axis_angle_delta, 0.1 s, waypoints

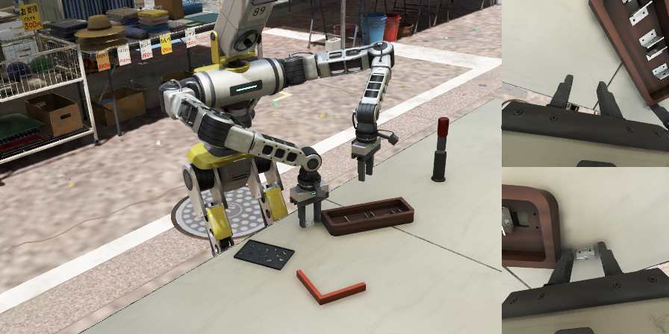R 431 21 20, -1 0 -100, 2 -100 0, 42. L 400 260 95, 0 0 -100, 40 -92 0, 42. Base. Camera 1668 -807 930, -80 41 -43, 48 87 -6

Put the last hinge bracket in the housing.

right position: 0.0 0.1 -0.5; rotation: 0.32 -0.83 0.47 0.3
left position: 0.1 0.0 0.2; rotation: 0.02 0.10 -0.99 0.5
base: 0.0 0.0 0.0
